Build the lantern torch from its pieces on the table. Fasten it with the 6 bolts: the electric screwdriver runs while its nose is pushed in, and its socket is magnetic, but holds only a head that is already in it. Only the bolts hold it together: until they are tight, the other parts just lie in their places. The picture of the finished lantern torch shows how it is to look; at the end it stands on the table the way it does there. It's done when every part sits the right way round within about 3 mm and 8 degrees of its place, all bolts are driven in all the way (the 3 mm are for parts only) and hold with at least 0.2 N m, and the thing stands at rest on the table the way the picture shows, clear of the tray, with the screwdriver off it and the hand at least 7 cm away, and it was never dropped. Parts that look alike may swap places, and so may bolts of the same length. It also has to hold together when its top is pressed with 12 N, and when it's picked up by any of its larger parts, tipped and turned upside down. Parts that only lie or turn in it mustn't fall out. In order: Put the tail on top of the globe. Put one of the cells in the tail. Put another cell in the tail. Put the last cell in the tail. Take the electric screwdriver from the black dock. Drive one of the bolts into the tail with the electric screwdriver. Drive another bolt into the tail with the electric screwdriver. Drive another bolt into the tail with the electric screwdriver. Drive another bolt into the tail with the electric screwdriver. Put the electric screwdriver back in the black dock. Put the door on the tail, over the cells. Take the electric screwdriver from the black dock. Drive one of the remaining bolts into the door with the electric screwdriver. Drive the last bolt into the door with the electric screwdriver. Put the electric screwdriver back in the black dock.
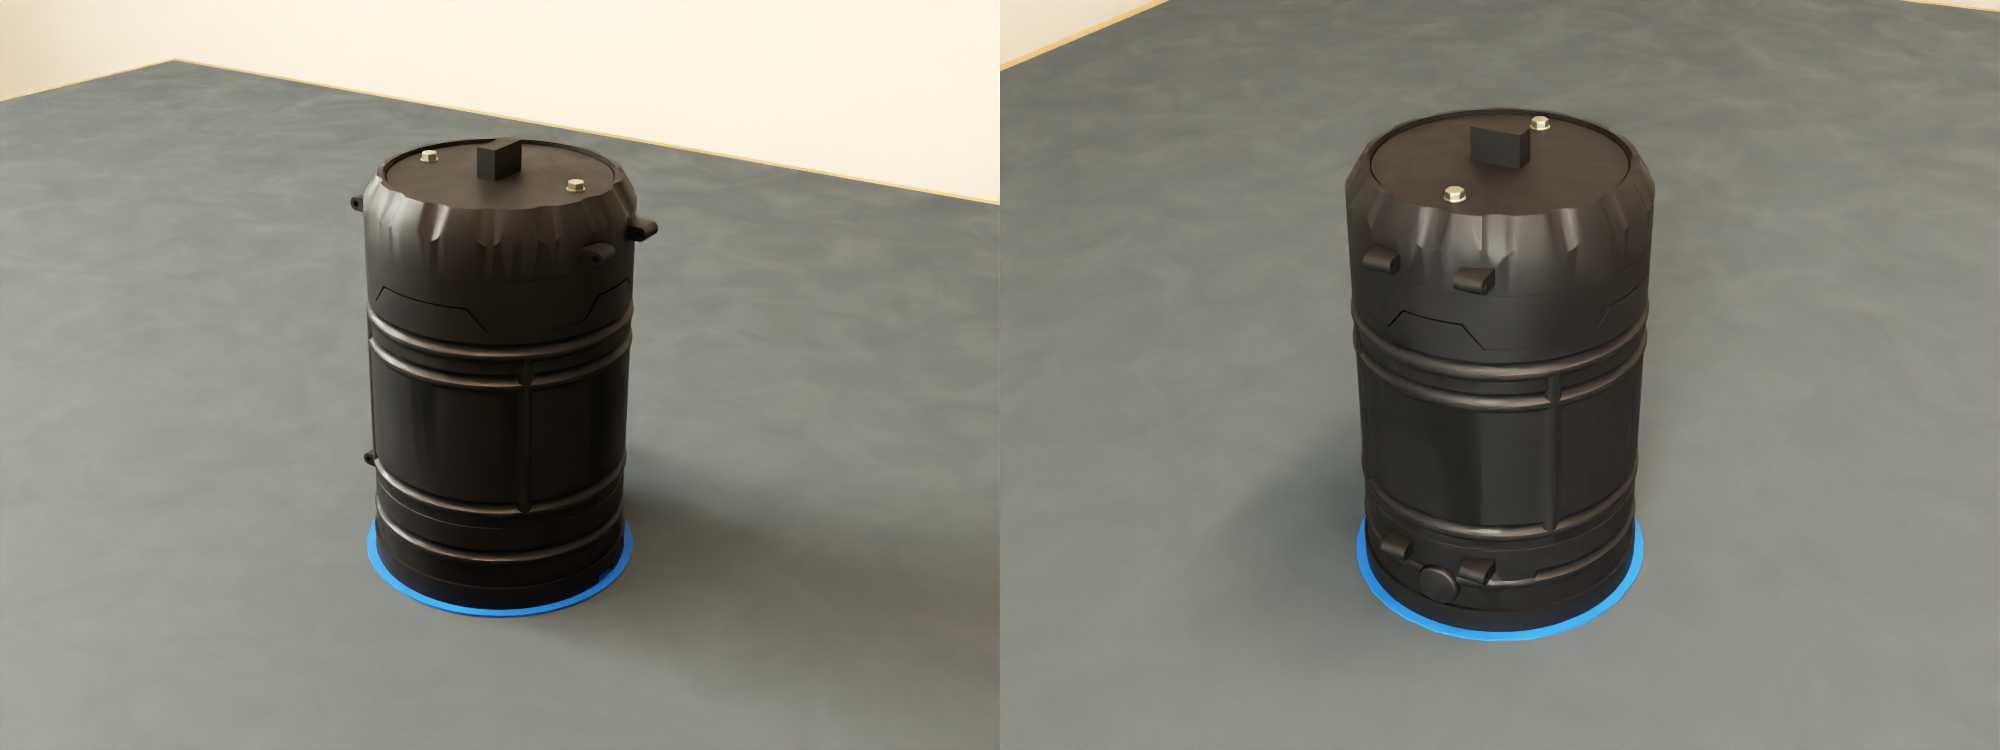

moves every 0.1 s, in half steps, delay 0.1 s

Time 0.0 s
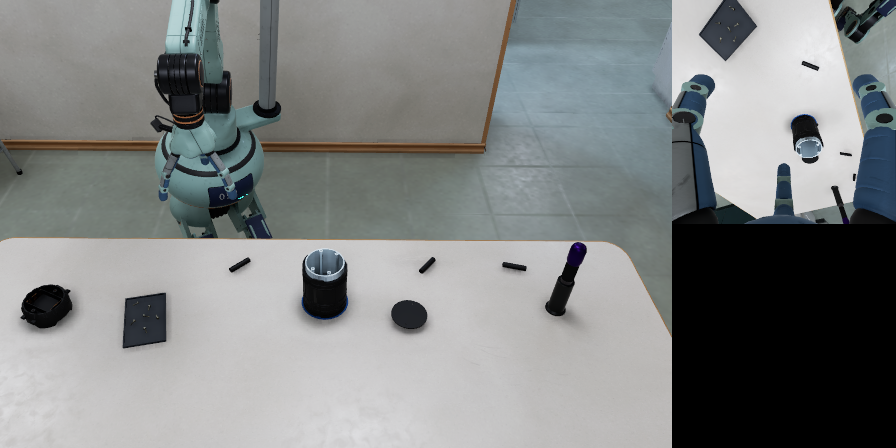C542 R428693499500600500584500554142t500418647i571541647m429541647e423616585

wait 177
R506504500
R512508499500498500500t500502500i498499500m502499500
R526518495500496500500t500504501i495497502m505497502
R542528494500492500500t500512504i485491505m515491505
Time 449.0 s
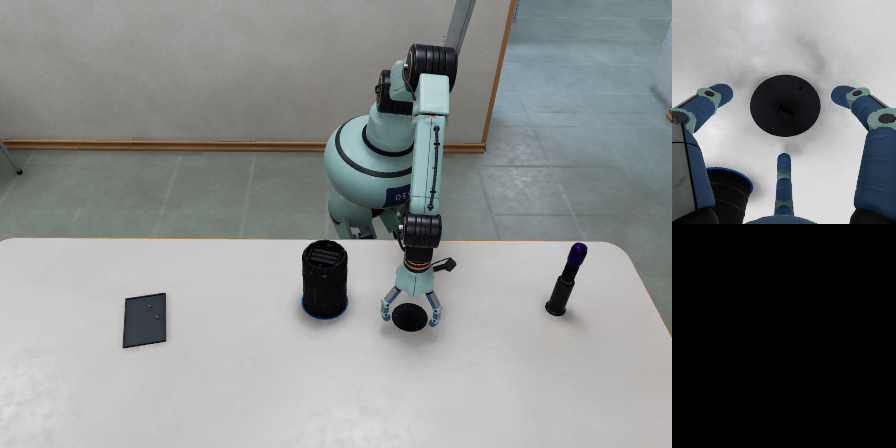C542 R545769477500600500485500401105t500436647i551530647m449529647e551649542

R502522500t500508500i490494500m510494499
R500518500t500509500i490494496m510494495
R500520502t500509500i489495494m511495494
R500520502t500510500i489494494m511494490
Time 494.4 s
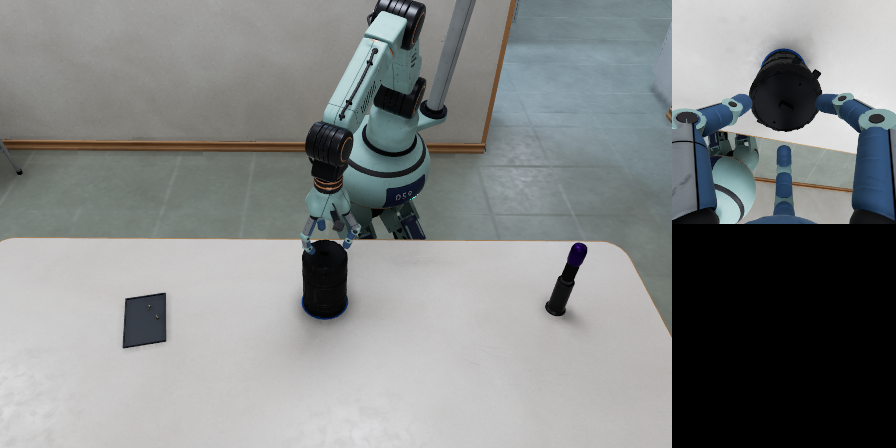C542 R496724489498600500404498527078t500453647i541523647m459524647e533630562

Rt500478499i523513498m477513498
Rt500486498
Rt500492499
Rt500496499
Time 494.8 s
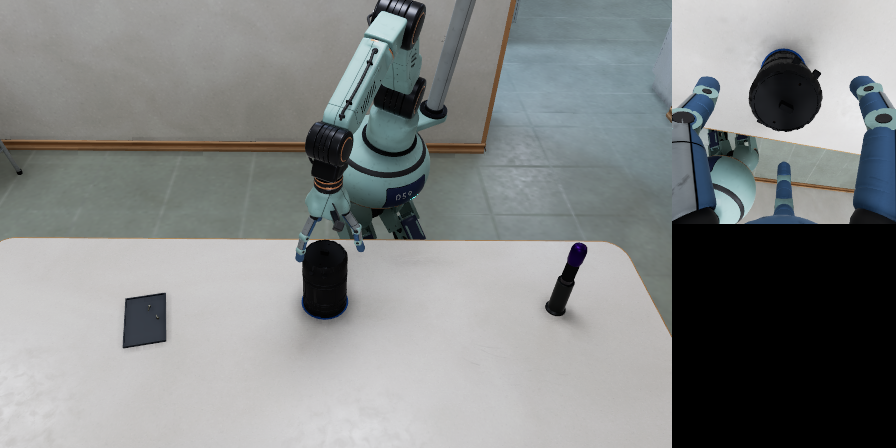C542 R496724489498600500404498527142t500421648i570540647m430540647e533630562

hold
Rt500501500
R502500500t500504500i497499500m503499500
R510498498t500507502i492496503m508496503
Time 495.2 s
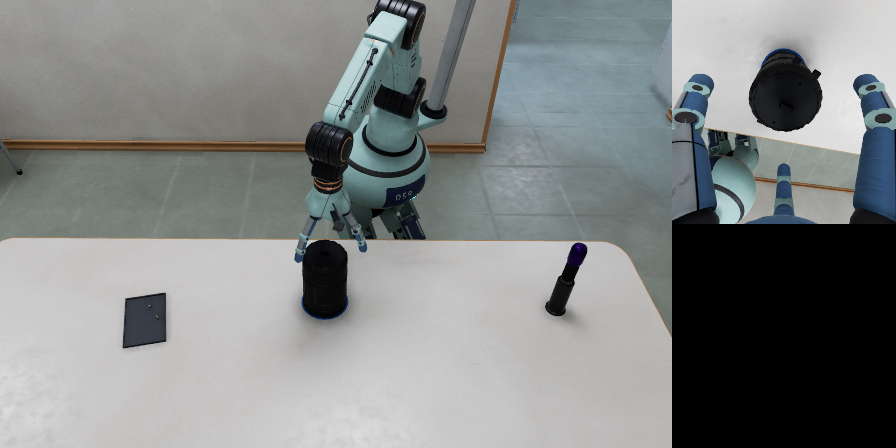C542 R496724489498600500404498527142t500417647i571541647m429541647e533630562

R520496499t500514504i481489506m519489506
R542492498500496500500t500525505i467481505m533481505
R562488497500490500500t500530503i461477501m539477501
R580486497500484500500t500529500i463478496m537478496
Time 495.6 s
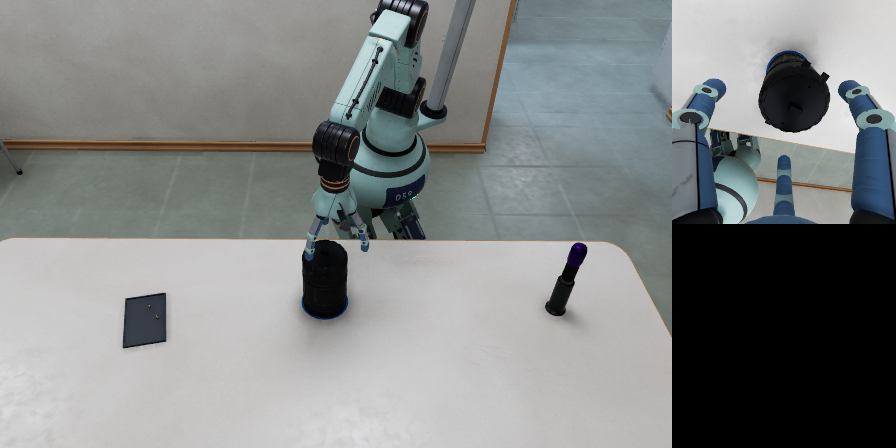C542 R499723489498600500404498527125t500427650i560535651m440535651e536629562

R590486500500480498500t500522496i473484492m527484492
R598488500500478498500t500489495i521512495m479512495
R600488498502476498500t500489496i521512498m479512498
R598490498502478498500t500480497i531518499m469518499
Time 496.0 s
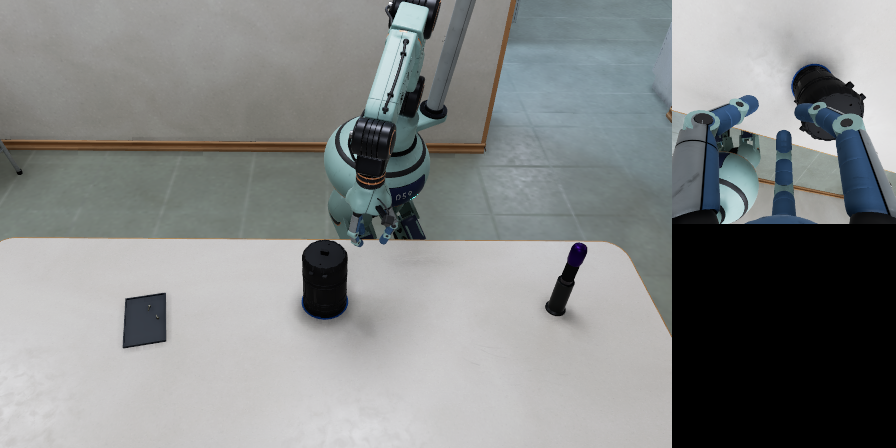C542 R517720488498600499401498514038t500461650i519511648m481511647e544626566

R594492498500478498500t500501499i507504499m493504499
R598492498500478500500t500495499i509505499m491505499
R596492498500482500500t500502500i501501500m499500500
R598492496500482498500
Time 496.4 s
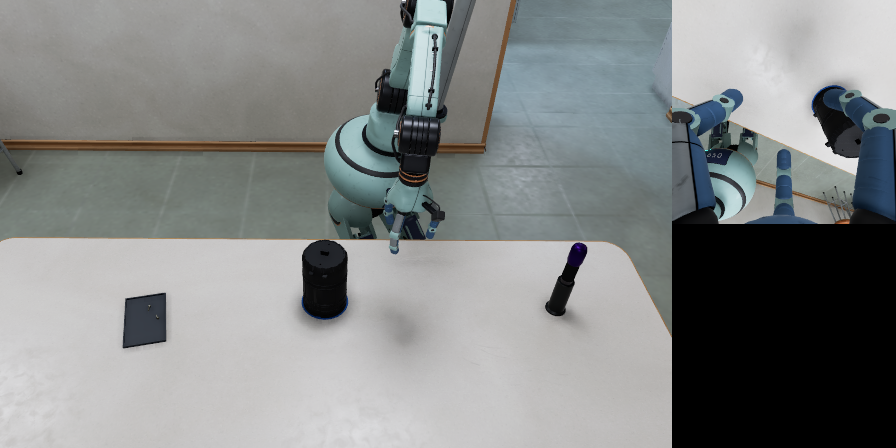C542 R538718488498600499400498497091t500445647i546527647m454527647e551624569

R596490496500480498500t500505500i496498500m504498500
R596490494500482498500
R596492494502482498500t500504500m504498500
R596492496502482498500t500504500i496498500m504498500
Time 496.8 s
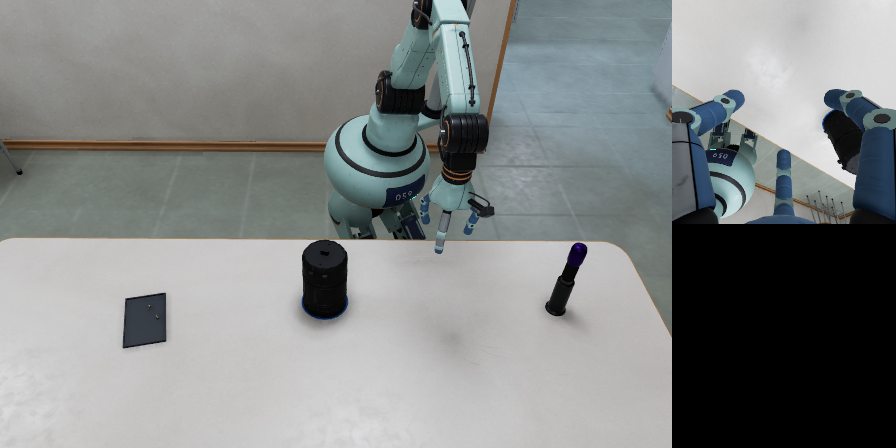C542 R562716487498600499402498481089t500448647i546526647m455526647e557625569

R594492498500482498500t500504500i496498500m504498500
R592492500500482498500t500505500i496498500m504498500
R596492498500480498500t500509500i492495500m508495500
R596494496500480498500t500504499i495497499m505497499
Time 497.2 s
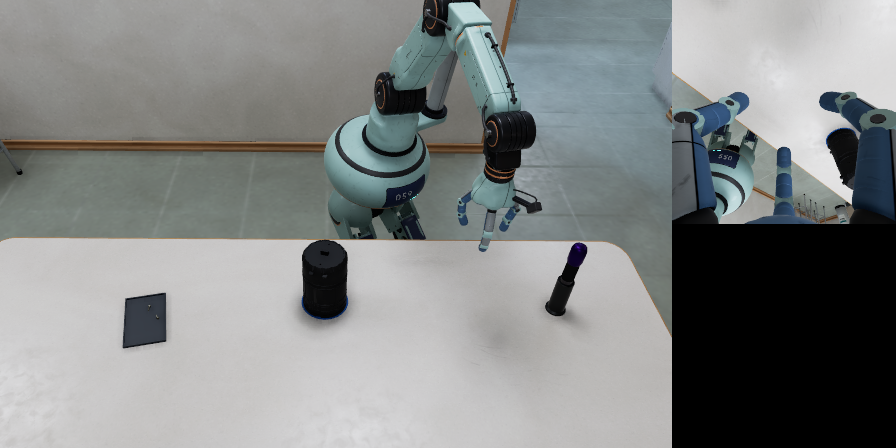C542 R581714486499600500405499469081t500452647i542525647m458524647e563627567

R596494496500480498500t500513498i483490496m517490496
R598496498500478498500t500524493i470483489m530483489
R596498498500476498500t500530490i465480484m535480484
R594500498500474498500t500524491i474485487m526485487
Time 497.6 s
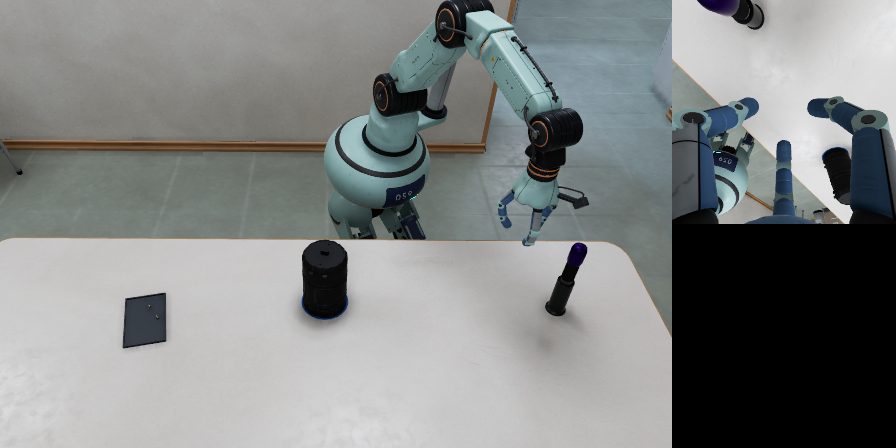C542 R605712486499600500412499453045t500467644i525515644m475514644e571632564

R592502496500474498500t500486506i517510508m483510508
R584502496500472498500m476515512
R570502497500472498500
R558504498500474498500
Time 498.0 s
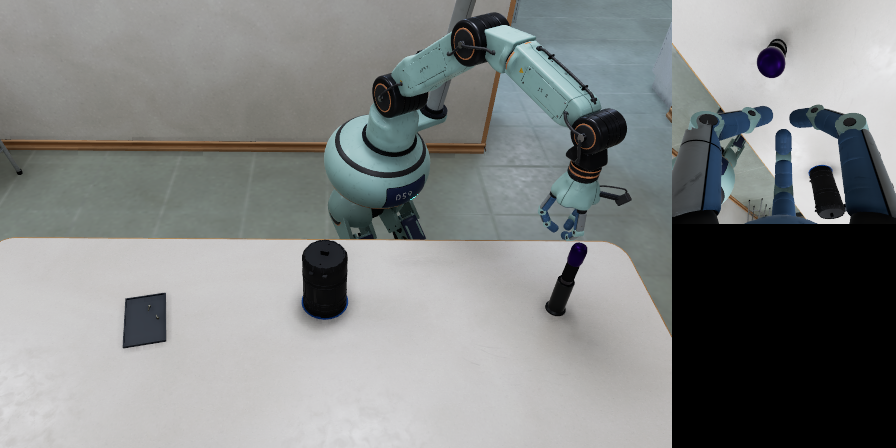C542 R625713485499600500423500436033t500472645i520511644m480511644e581640559

R544506498500478498500
R526506497500484500500
R514504499500490500500i501500500
R506504500
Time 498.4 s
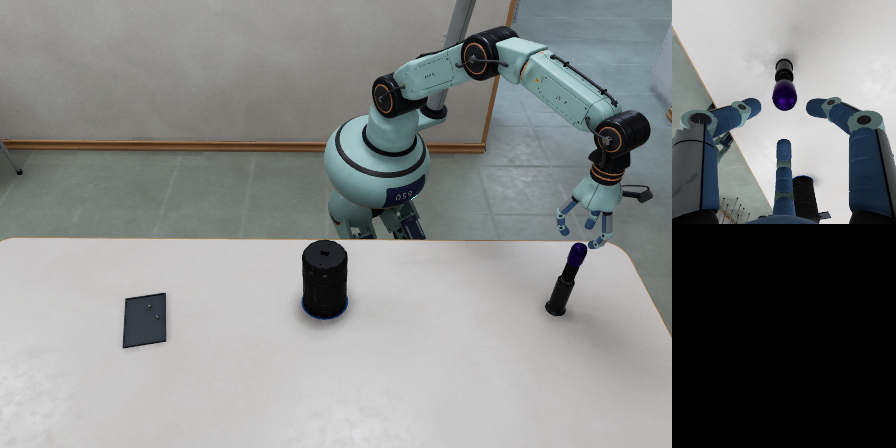C542 R635713485500600500435500424053t500465647i530518646m470517646e586646556

hold
R500500500
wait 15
R500504500
R500518498
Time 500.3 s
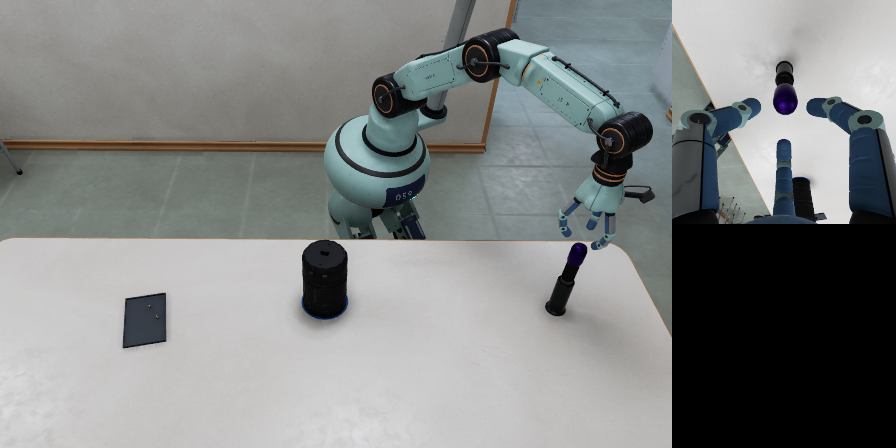C542 R635714485500600500436500423054t500465647i530517646m470517646e587646556

R502534498500498502500
R500554498502498504500
R500570498
R498572498
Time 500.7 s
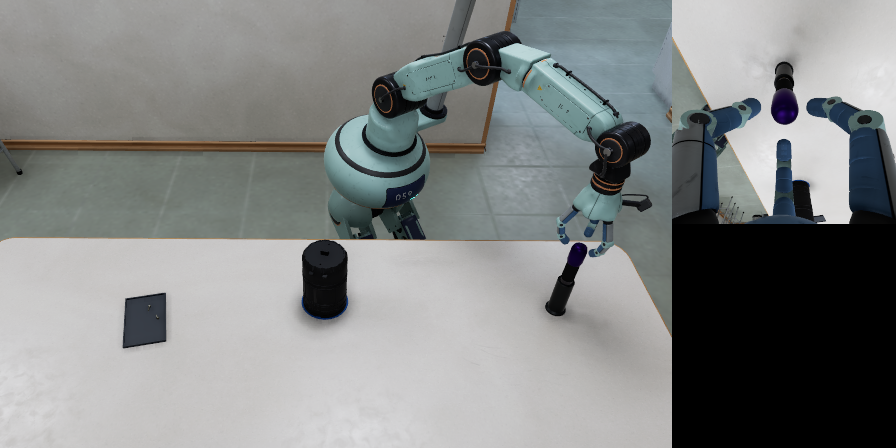C542 R636719484499600500437500422054t500465647i530517646m470517646e588649555

R498572500
R498568502
R498558500
R496546500
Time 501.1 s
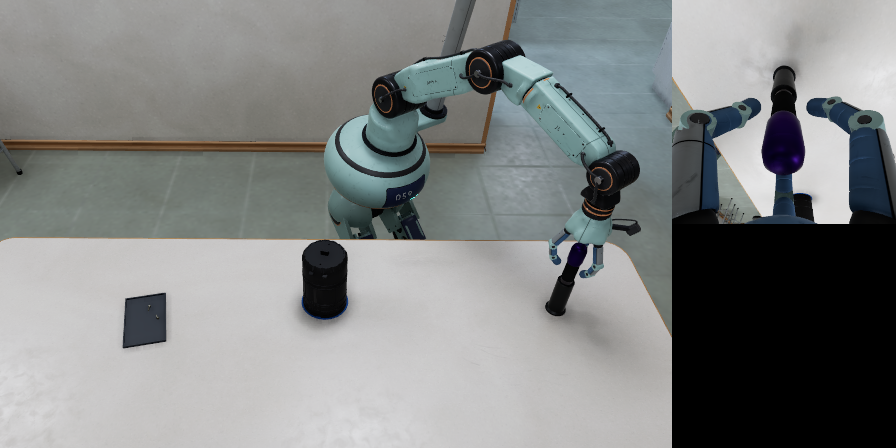C542 R635735484498600501437500422054t500465647i530517646m470517646e589652553

R498534500
R500522500
R502514500
hold
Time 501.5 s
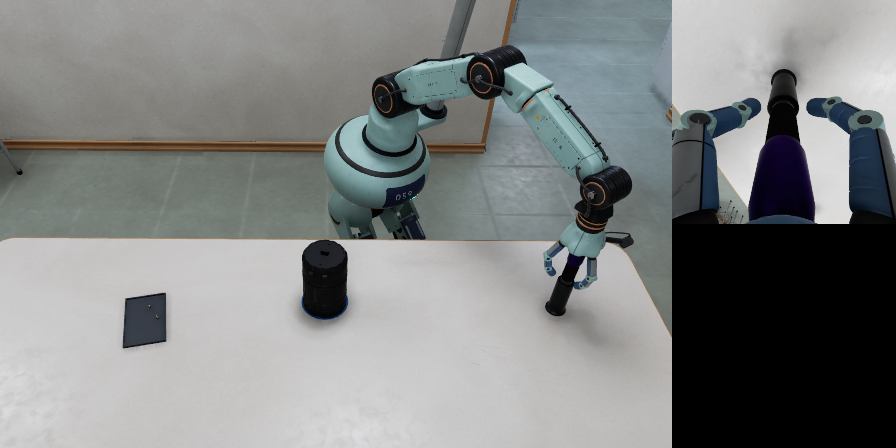C542 R635745484498600501437500422054t500465647i530517646m470517646e590654552

hold
Rt500505500i496498500m504498500
hold
Rt500505500i496498500m504498500
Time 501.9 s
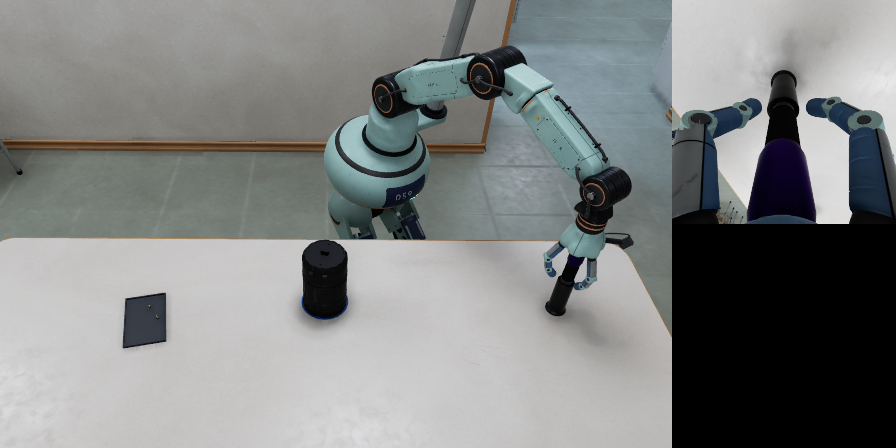C542 R635745484498600501437500422050t500467647i529517646m471517646e590654552

Rt500505500i496498500m504498500
Rt500505500i496498500m504498500
Rt500505500i496498500m504498500
Rt500505500i496498500m504498500
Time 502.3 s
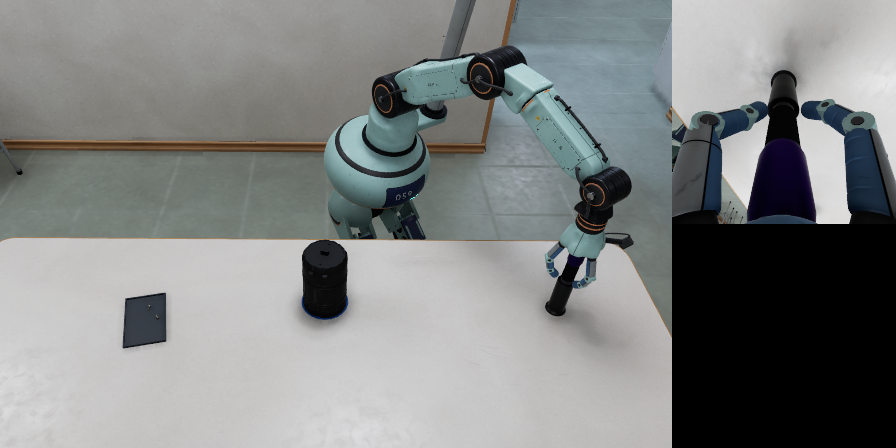C542 R635745484498600501437500422041t500472647i525515646m475514646e590654552

Rt500505500i496498500m504498500
Rt500505500i496497500m504497500
Rt500501500i496497500m504497500
Ri496497500m504497500
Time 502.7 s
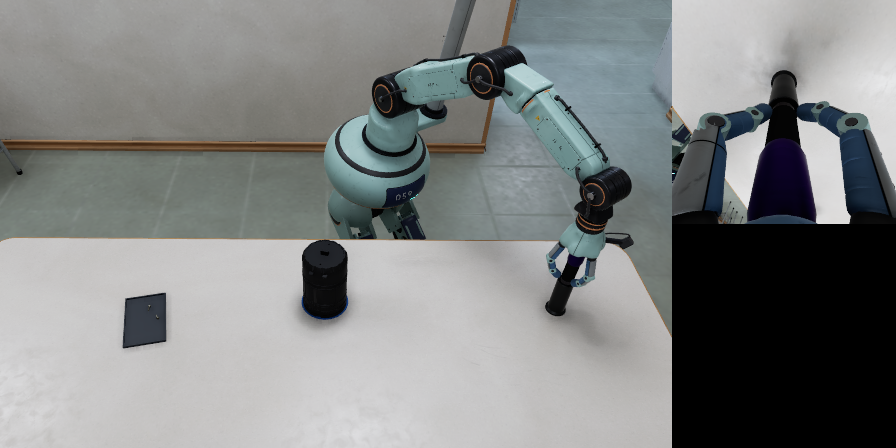C542 R635745484498600501437500422030t500478647i520512646m480512646e590654552

Ri496498500m504498500
Ri500501500m504498500
Rt500509496i490495495m509495495
Rt500522489i475485484m524486484
Rt500533481i463478470m535480470
Rt500534479i462478467m537479467
hold
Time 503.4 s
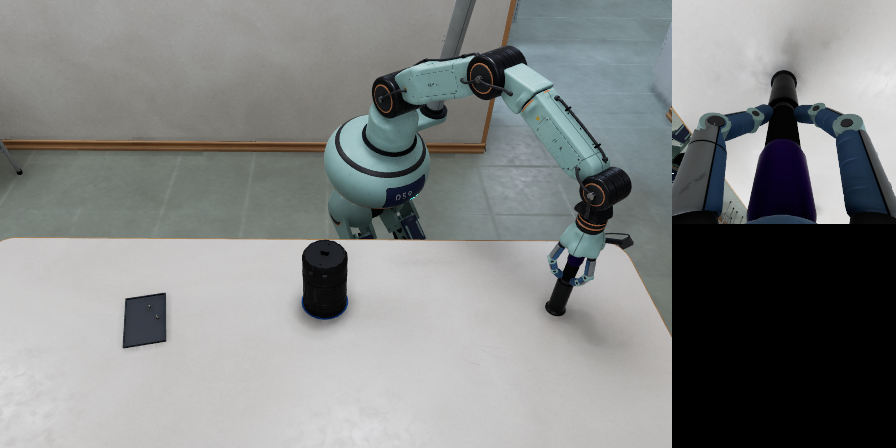C542 R635745484498600501437500422022t500479646i516510646m485509646e590654552

hold
R500498500i463477468
R500490500
R500472500
R500448502t500532480i463476467
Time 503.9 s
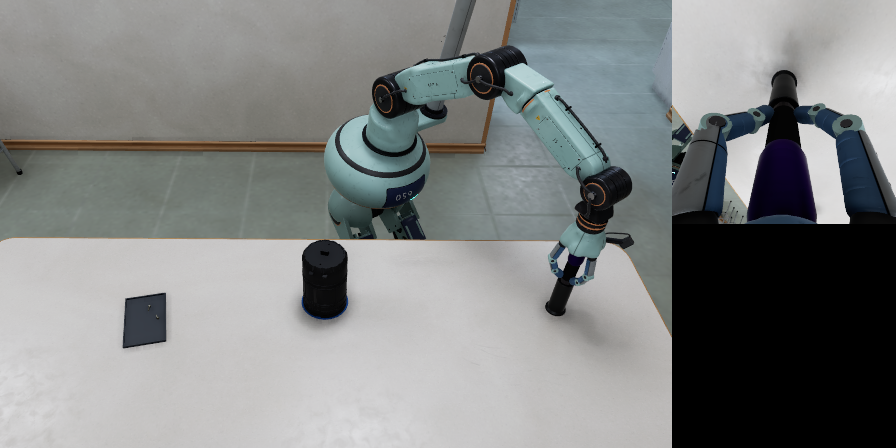C542 R635744484498600501437500422022t500480646i516511646m485509646e590654552

R502426500m536478468
R502412500
R502406498
R502410498
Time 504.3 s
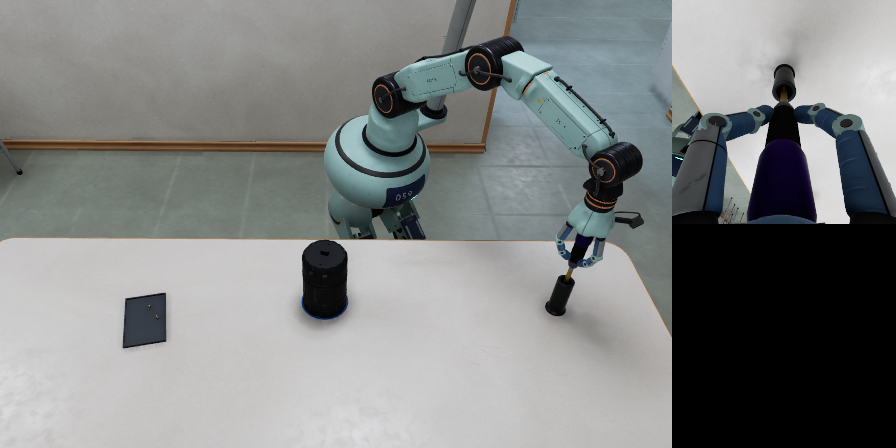C542 R635728484498600501437500422022t500480646i517510646m485509646e588650554

R500430498
R500452498
R500476500
R502492500
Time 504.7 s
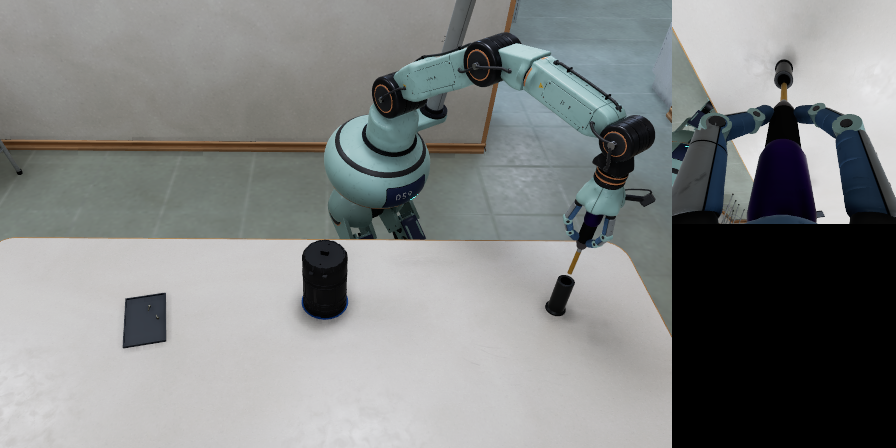C542 R636714484498600501437500422022t500480646i517510646m485509646e588648555

hold
hold
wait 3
Ri463476467
hold
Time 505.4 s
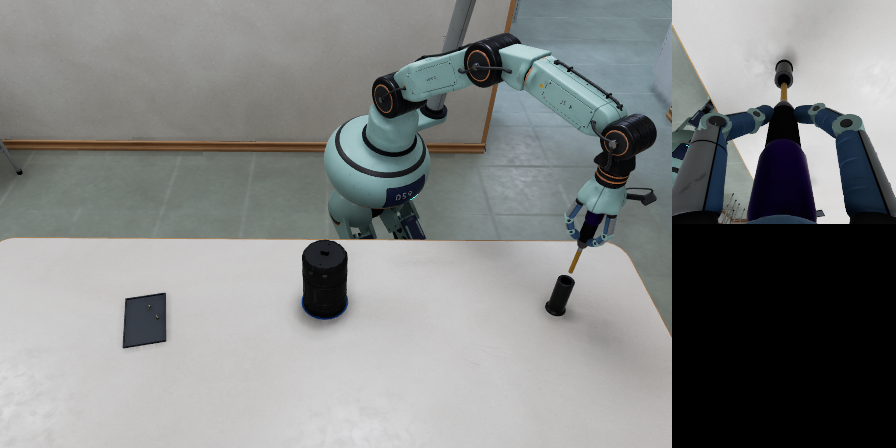C542 R636714484498600501437500422022t500480646i517510646m485509646e588649555

hold
Rm535478468
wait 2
R496498500
R488496499500502500500
R474494501
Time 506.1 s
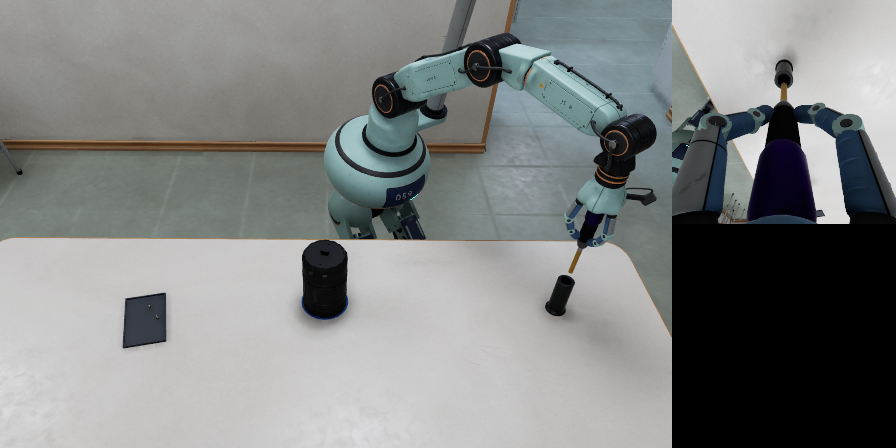C542 R636714484498600501437500422022t500480646i517510646m485509646e588648555

R454492500500506500500
R434490499500510500500
R420486501500514500500
R410484502500518500500
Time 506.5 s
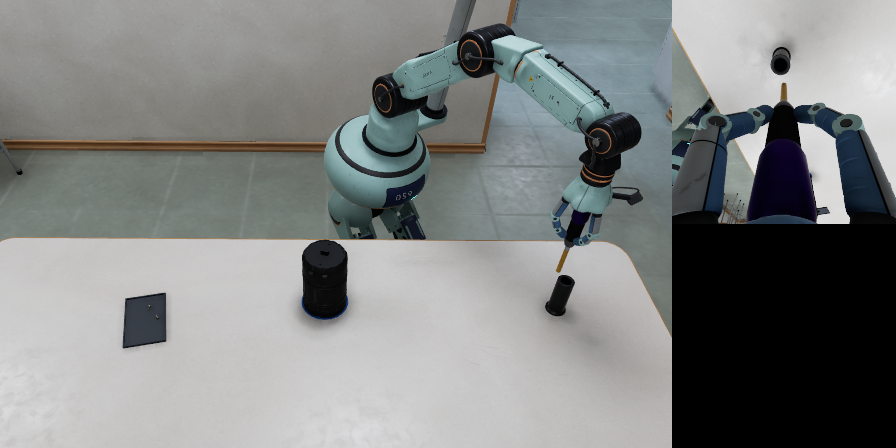C542 R626713484498600501434500425022t500480646i517510646m485509646e582643557

R408482504500520500500
R406482502500520500500
R406482502498520500500
R406482502500520500500
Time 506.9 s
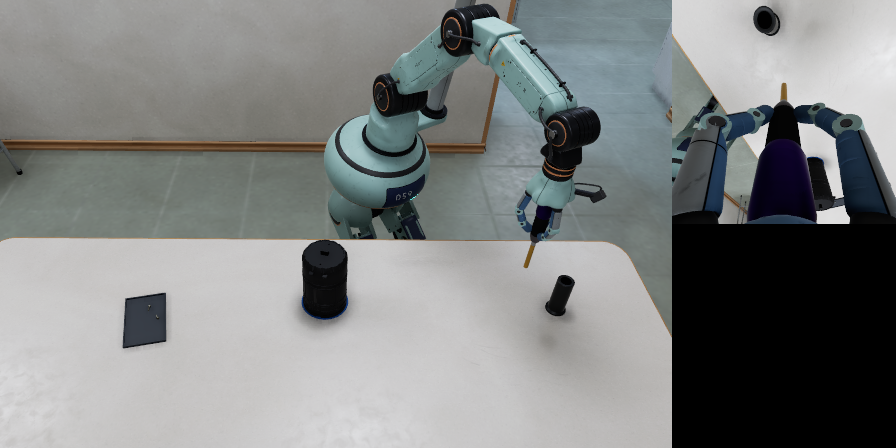C542 R609710484499600501425500434022t500480646i517510646m485509646e572633562

R410482500500518500500
R408484500500518502500
R408484504500516502500
R408484506500516500500
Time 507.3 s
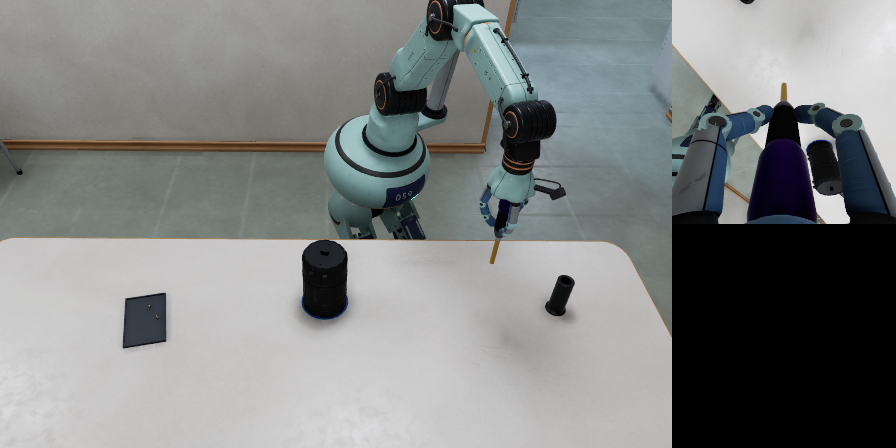C542 R586707484500600500415500447022t500480646i517510646m485509645e564628566

R410482504500516500500
R410482502500516502500
R412484502500516502500
R410486502500516500500
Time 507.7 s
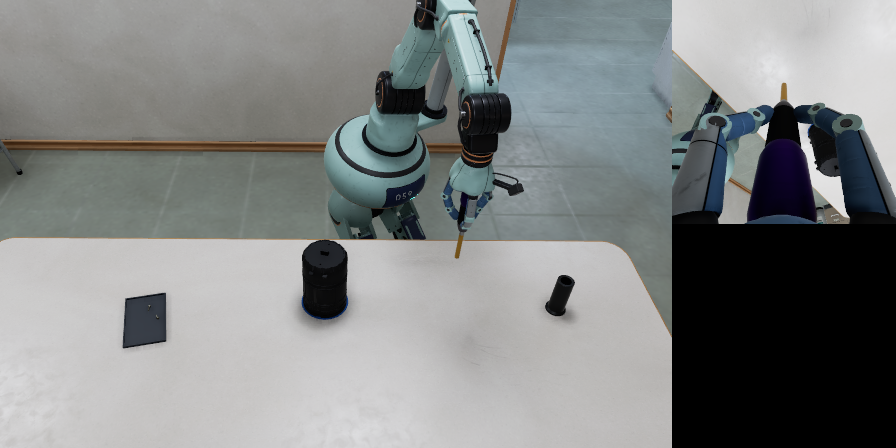C542 R566703485500600500409500458022t500480646i517510646m485509645e557624570

R412484502500516500500i464476467
R410484500500516502500
R410484500500516502500
R410484502500516500500
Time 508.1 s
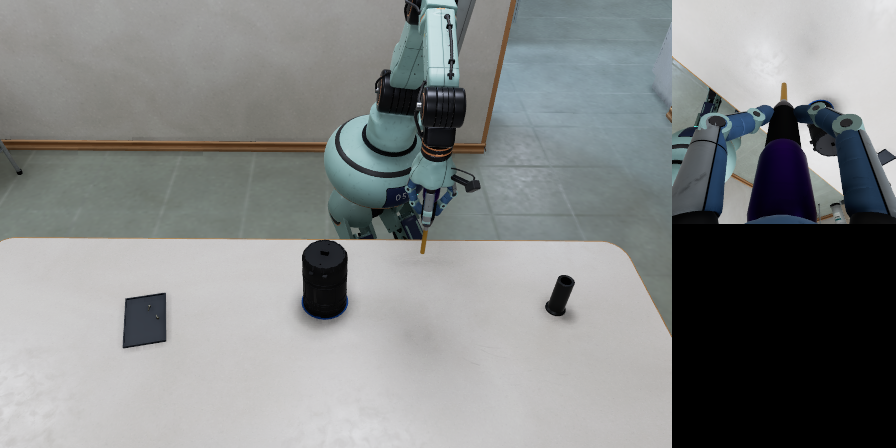C542 R546700486500600500405500469022t500480646i517510646m485509645e552623571

R410484504500516500500
R412486504500518502500
R410486502500518502500
R408484502500520500500
